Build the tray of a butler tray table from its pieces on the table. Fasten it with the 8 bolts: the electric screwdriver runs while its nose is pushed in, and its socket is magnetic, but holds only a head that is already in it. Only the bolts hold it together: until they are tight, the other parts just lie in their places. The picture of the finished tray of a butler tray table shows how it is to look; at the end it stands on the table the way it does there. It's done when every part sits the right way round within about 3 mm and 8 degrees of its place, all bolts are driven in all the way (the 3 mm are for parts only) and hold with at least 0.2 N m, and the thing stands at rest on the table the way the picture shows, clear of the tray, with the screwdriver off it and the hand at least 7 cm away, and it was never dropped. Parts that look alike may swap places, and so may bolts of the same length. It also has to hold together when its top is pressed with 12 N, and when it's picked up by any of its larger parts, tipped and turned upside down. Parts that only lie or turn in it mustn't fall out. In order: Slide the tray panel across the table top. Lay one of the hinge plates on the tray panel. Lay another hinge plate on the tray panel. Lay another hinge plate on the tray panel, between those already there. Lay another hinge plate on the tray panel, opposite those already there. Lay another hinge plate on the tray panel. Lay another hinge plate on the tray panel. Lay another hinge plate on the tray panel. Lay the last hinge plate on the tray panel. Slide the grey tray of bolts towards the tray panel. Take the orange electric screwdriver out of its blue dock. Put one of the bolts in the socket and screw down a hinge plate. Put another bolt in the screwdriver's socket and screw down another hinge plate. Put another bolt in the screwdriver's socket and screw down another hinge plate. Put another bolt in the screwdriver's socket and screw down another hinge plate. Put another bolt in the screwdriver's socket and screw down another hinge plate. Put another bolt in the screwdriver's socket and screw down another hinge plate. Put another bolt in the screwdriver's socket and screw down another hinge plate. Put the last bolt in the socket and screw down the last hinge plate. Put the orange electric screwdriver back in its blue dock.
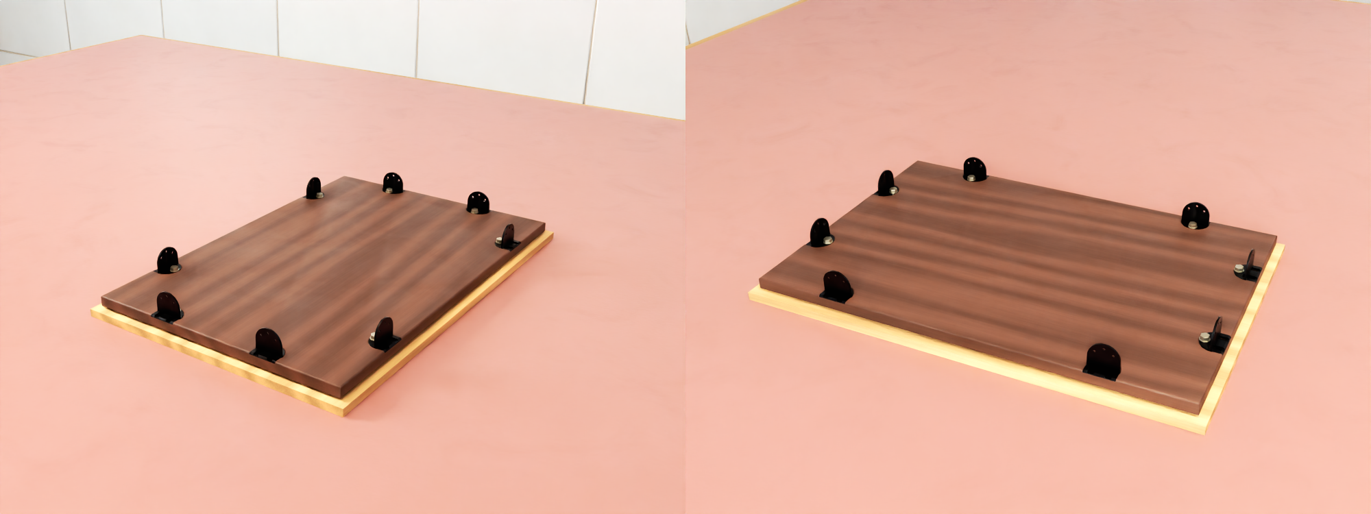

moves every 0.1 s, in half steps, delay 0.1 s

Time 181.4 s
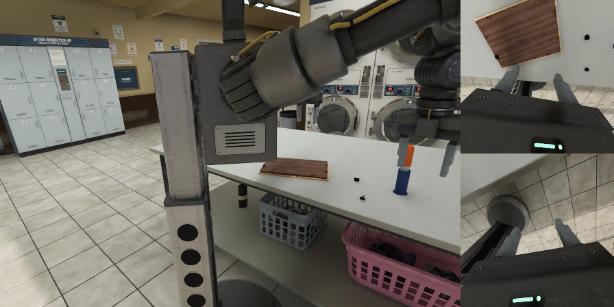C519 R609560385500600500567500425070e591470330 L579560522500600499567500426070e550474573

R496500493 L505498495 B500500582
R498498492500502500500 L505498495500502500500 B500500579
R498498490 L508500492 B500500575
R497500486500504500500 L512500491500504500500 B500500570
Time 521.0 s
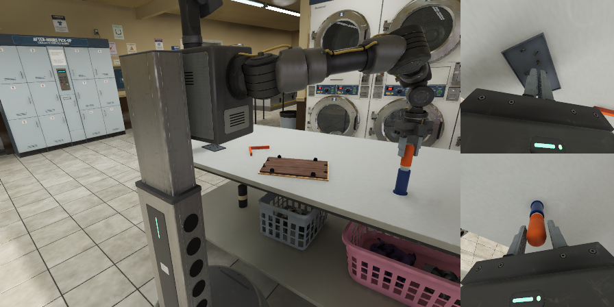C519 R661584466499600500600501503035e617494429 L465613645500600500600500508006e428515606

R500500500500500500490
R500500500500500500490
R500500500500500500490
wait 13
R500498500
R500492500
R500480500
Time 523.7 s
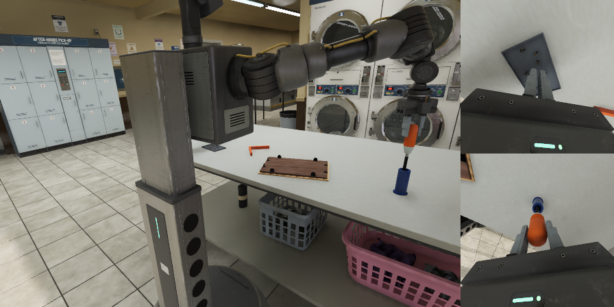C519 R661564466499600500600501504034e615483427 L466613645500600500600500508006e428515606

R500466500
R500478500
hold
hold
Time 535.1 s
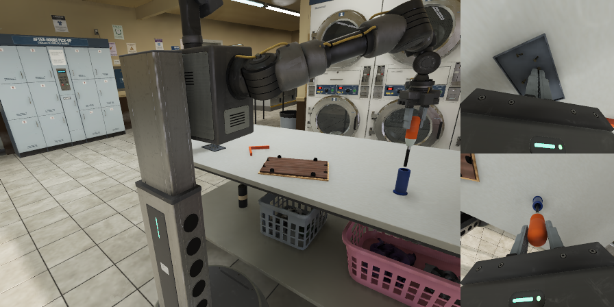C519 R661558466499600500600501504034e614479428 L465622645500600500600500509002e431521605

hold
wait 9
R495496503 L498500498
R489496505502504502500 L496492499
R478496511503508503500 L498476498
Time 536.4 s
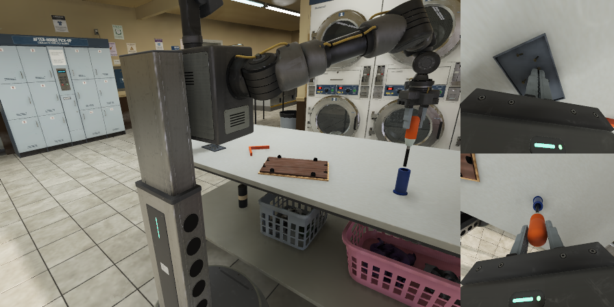C519 R660558466499600500600501503034e614479428 L465622645499600500600501509002e431521605

R467496516505510505500e499492486 L503458497500502498500
R454498523506514507500 L513452487498510498500
R442500527508518510500 L523456472495518497500
R437500530508518510500e501502475 L536468451494528493500
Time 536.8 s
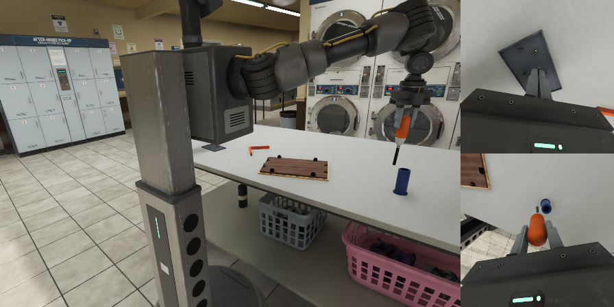C519 R653557470496600504600505495034e614479425 L467614644500600499600500504002e428516606

R435502531506518511500e497494478 L550480430494538489500
R435500531506518511500 L558492418493544487500
R437500530507520513500 L561496413493548485500
R439500530507520513500e500506482 L561496413493550485500
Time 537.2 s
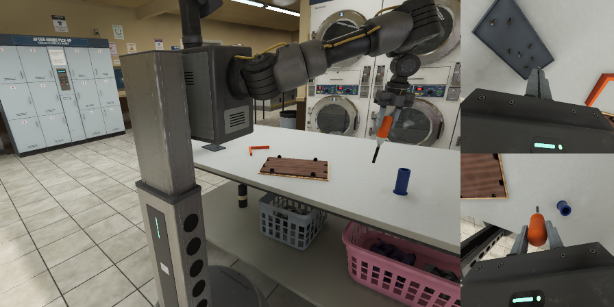C519 R640558476489599509598513482034e614479420 L477610630507600495597492478002e425513607

R441502527507518513500 L563494414495550485500
R439500528507518513500 L565494414496550482500
R437500530505518513500 L565496412496548480500e516498500
R436500533505518513500 L564496410498548480500
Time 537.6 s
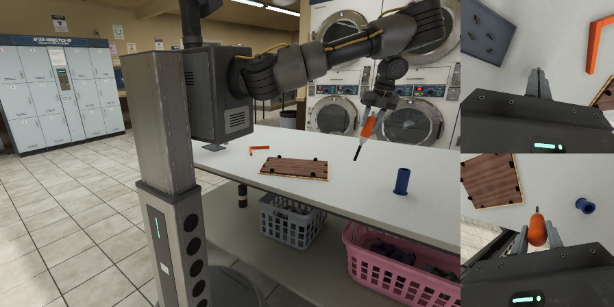C519 R628559482482597516593522470034e614481417 L490609612514598488582481446002e426513607

R436504533505518513500 L563498414498548480500
R436504533505518515500 L565500416500548480500
R435504531505518515500e503512495 L566500420500548480500
R435502529503518514500 L565496422501548477500
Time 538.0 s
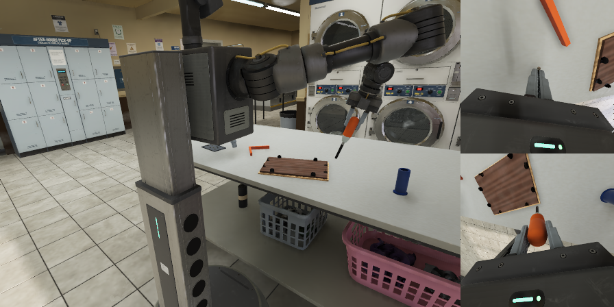C519 R615560489475595521586532460034e615484415 L503609595522596481557471423002e432514606

R433502529503518514500 L565494422503546477500
R435504529503518516500 L563494416505546476500
R439502530503518516500 L567494415505546474500
R439504530503518516500 L569494413505546474500
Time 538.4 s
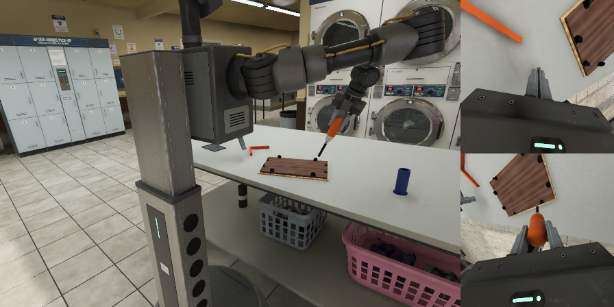C519 R602561495469591527577540450034e615487415 L516608578530592475523467408002e439516605

R437506530503518516500 L567496414507544474500
R436506533503516516500 L565496416507544474500e550514485
R436506535502516516500 L564496418508542472500
R436506535502516516500 L563494416508542472500
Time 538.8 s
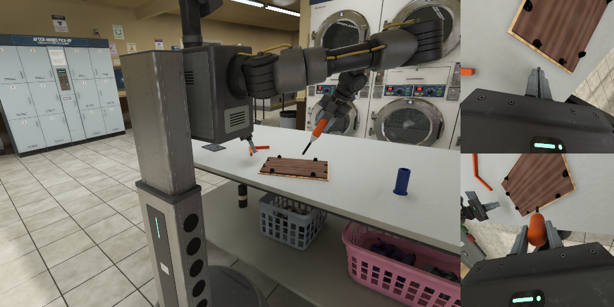C519 R588562503463587533564550441034e617491418 L532607559538586467484471406002e452520601

R434508533502516516500 L560498411510542469500
R437510530502514516500 L563494412512542469500
R445516529501512514500 L565494416512540469500e559514473
R459520526502508510500 L561492425512536471500
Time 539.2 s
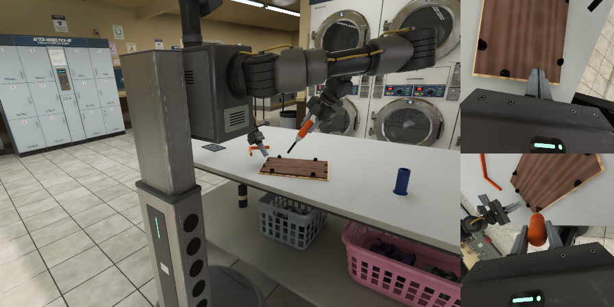C519 R576565508458583537553555436034e617494422 L543606544544581462455483412002e460524598

R470524521501504506500 L552492431510532473500
R481520515 L537494447508524480500
R486516509 L527496463505516485500
R493508506500502500500 L515498482504510491500
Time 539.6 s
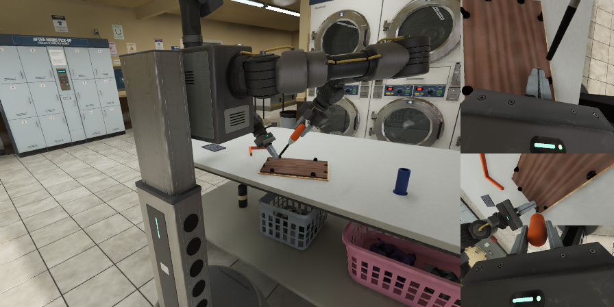C519 R571569512456581538549557435034e618498426 L553605531549576458437498423002e470526593

L505500493
hold
hold
hold
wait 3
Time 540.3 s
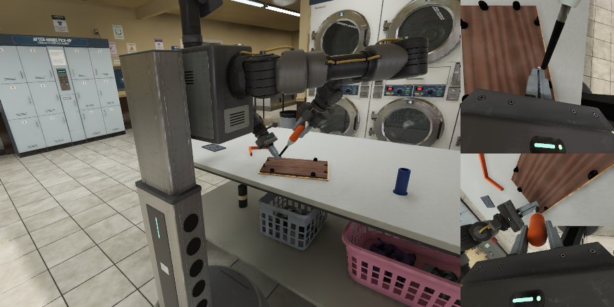C519 R570570513457581539549557434034e618499428 L554605530550575457434500424002e472527592

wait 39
R500498500
R502500502
R505502503
R507504505
R507502505
R505502503 L500498500
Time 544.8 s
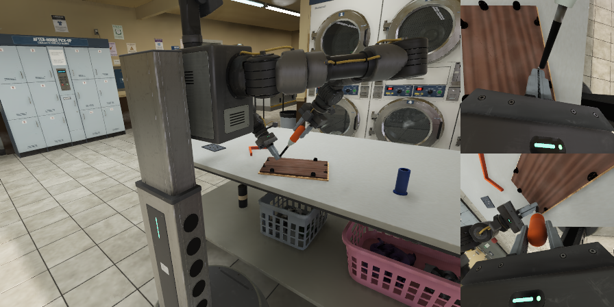C519 R571571513457581539549557434034e618500428 L554605530550575457434500424002e472527592

hold
R500500500
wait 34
R498498500
R498500500
hold
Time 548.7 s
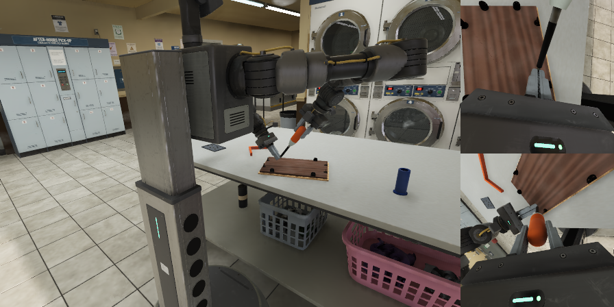C519 R572571514457581539549557434034e618500428 L554605530550575457434500424002e472527592

R498500500505492497500
R498500502517470486500
R498500500529446475500e498492502
R498498500540428467500
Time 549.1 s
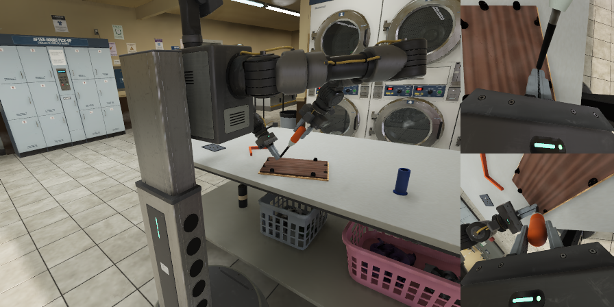C519 R572572514457581539556558441034e618500428 L554605530550576457434500424002e472527592

R498498498545420461500
R498498498547414461500
R500500498545416461500
R498498500543420462500e499488504
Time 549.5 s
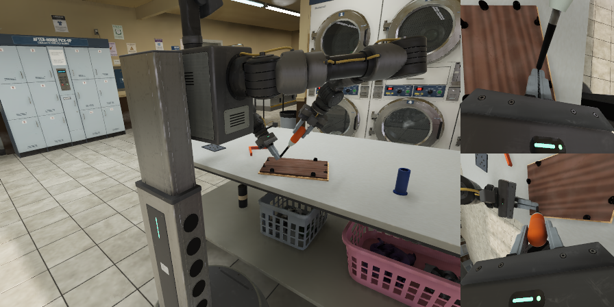C519 R572572514456581539587548497034e618499428 L554605530550576457434500425002e472527592

R498498498540428467500
R498498498529446475500
R498500500519464484500
R498500500510482492500
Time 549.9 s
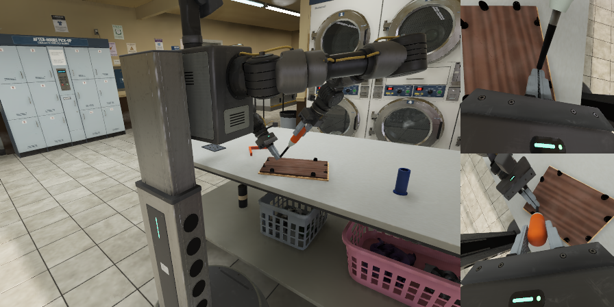C519 R571572514456581539584521550034e618497429 L554605530550575457434500425002e472527592

hold
hold
hold
hold
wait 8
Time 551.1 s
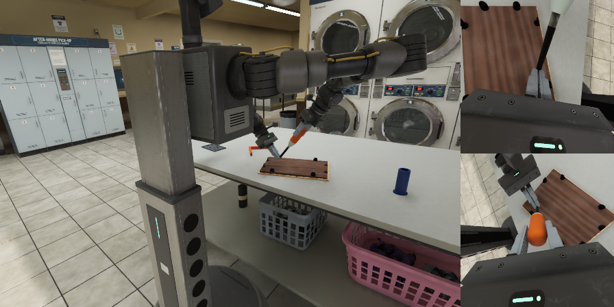C519 R571572514456581539580516557034e618497429 L554605530550575457434500425002e472527592

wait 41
L500500500500500500514
L500500500500500500506
hold
hold
hold
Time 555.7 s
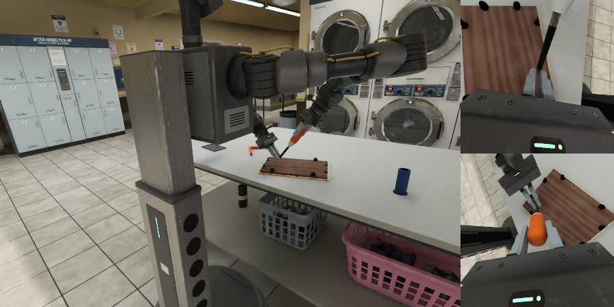C519 R571572514456581539580516557034e618497429 L554605530550575457434500425005e472527592

hold
R502494498 L496496501
R503488495 L491492504
R506478499498500498500 L483484514498496502500
R508470510493504497500 L472476523493490508500
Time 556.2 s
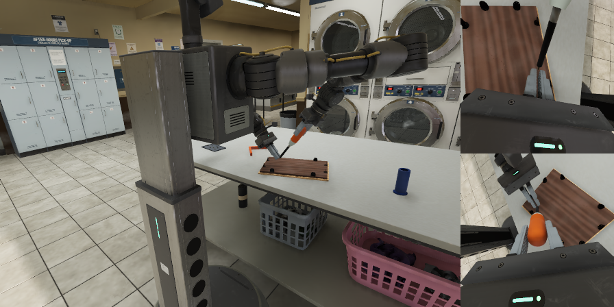C519 R572571513456581539580516557034e618497428 L553604530550575457435500424005e471526592

R506468536486508493500 L461476537487476515500
R496472564479514488500 L450484550479460527500
R482480596471520482500e462438654 L444496564473444537500
R472488623466524477500 L441506575467430544500
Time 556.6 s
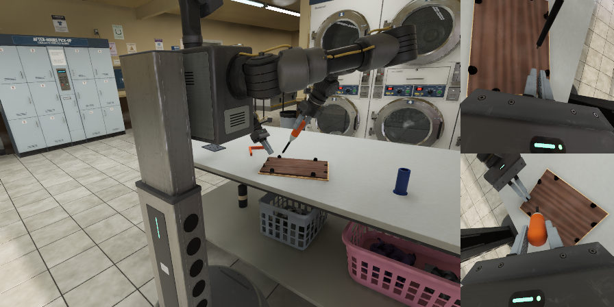C519 R572565522464588532585517550034e616491438 L545600538548578459453484413005e463523597

R467496636464526475500 L439512577463422547500
R464502645465528473500 L438514579464416549500
R466510634469528472500 L439512577466414549500e449492518
R471520617474526473500 L439510577468412548500
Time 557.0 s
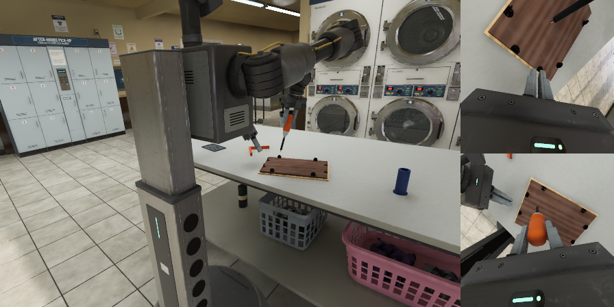C519 R566565549484598513595512530034e599480478 L533603554542583464513455411005e451523601

R479524591481520478500 L439510577469412546500
R485526561488514484500 L441508577471412543500
R491526533494508491500 L441510575473410543500
R496522511 L438512571475406542500
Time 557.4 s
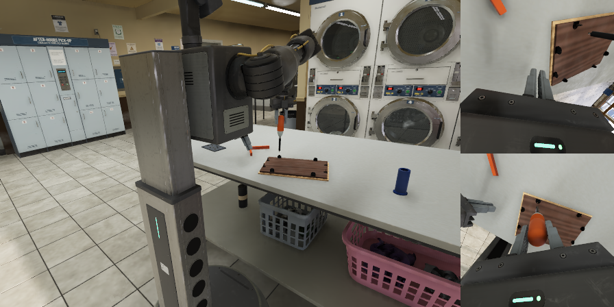C519 R562571566498600501599502516034e572483505 L520605570536588470573453450005e441522604

R500514502 L436510572476406540500e458492505
L434508574480406537500
L435504578482404537500
L435510578483404534500
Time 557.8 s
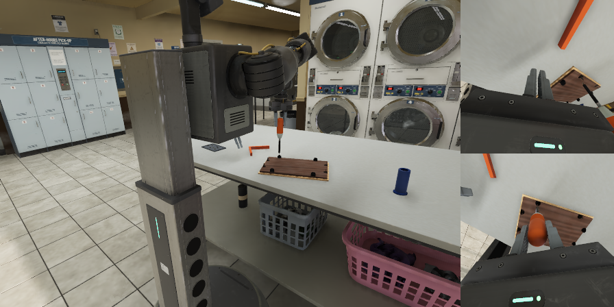C519 R562573567499600500599501515034e569485507 L507607585528593476596475515005e431521605

L438510579483402534500
L439510577485402532500
L437508575488400529500
L439508575492400528500e478496501
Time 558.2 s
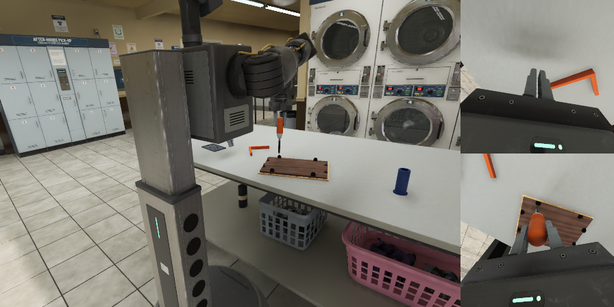C519 R561573567499600500599501516034e569485507 L495608601521596482566500575005e424521605

L439508577492400526500
L439510577493400524500
L437512575495398524500
R500498498 L437512575499398523500
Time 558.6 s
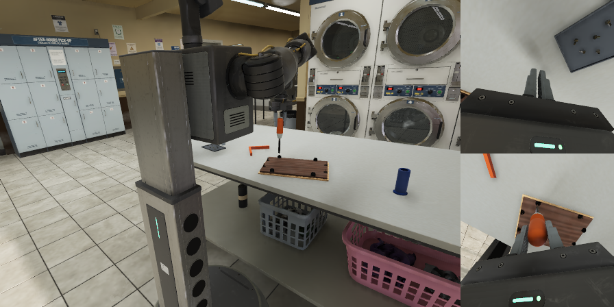C519 R562573567499600500599501516034e569486507 L482611616514598488501512599005e420521605

L437508577500398520500
L435508576502398518500e494500499
L438508571505404515500
L443506566507412513500
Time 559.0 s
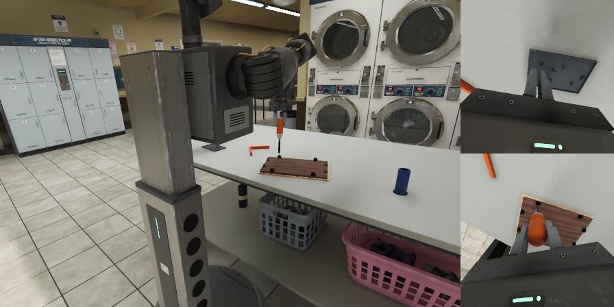C519 R561573567499600500599501516034e569486507 L470613632506600495435508575005e418522605

L456504551506430509500
L471502535503454505500
L482500520503474503500
L493498508502488502500
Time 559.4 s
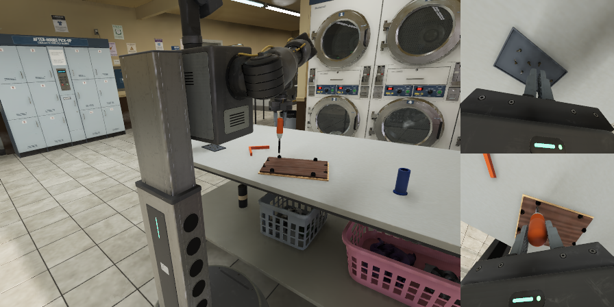C519 R561573567499600500599501516034e569486507 L461614642501600499409501540005e418523605

L498498500
hold
hold
hold
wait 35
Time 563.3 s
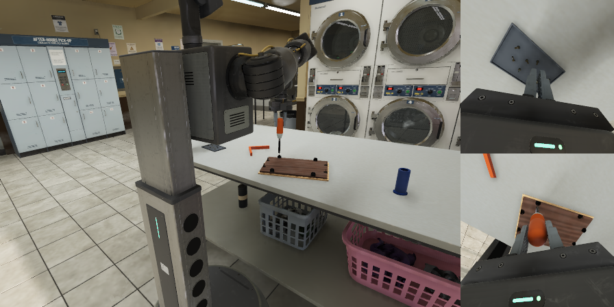C519 R561573567499600500599501516034e569486507 L461613642501600500407501538005e418523605

hold
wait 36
R500502500 L500502500
R502508502 L500506500
R502514502 L500512498
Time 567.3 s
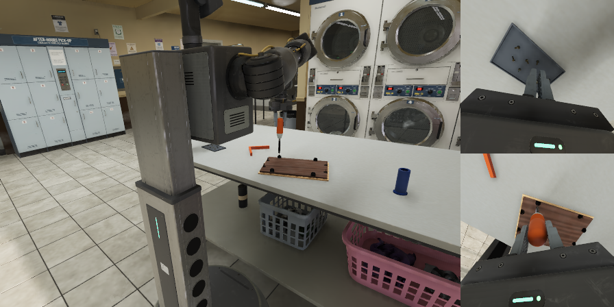C519 R561574567499600500599501516034e569486507 L461614642501600500407501538005e418523605

R504516501 L502516498498500502500
R502516502 L503518497
R500514500 L503520497
R500512498 L500520498
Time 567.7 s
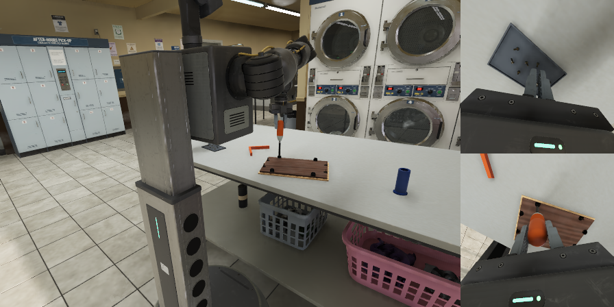C519 R562577567499600500599501516034e568488508 L461617642500600499407500538005e420525605

R500508498 L500518498
L500514498
R500500500 L500512498
R500500500 L500508500
